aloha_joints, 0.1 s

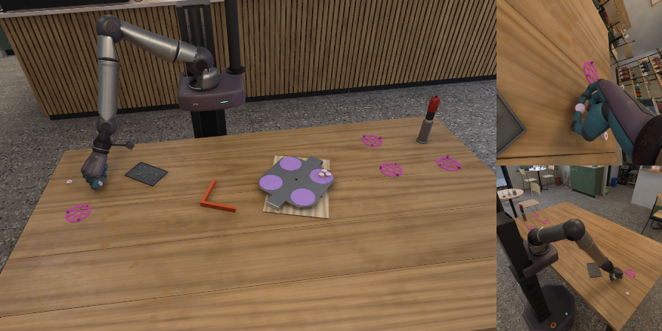R joints 78 61 28 100 10 -11 -73, 399 -429 5, -7 -26 -96, 97 -24 -1, 7, tips 18 31 106, 18 62 108, 7 44 66, -10 41 59, -22 41 54. Torso joints 680. Base. Camera 1453 87 877, -78 5 -62, 10 99 -4
[1.369, 1.067, 0.496, 1.740, 0.171, -0.193, -1.272, 0.07, 0.018, 0.031, 0.106, 0.018, 0.062, 0.108, 0.007, 0.044, 0.066, -0.010, 0.041, 0.059, -0.022, 0.041, 0.054, 0.680, 0.000, 0.000, 0.000]

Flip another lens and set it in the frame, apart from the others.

[1.469, 1.117, 0.573, 1.633, 0.166, 0.075, -1.239, 0.04, 0.018, 0.033, 0.105, 0.018, 0.058, 0.106, 0.007, 0.044, 0.066, -0.010, 0.041, 0.060, -0.021, 0.041, 0.054, 0.680, 0.000, 0.000, 0.000]
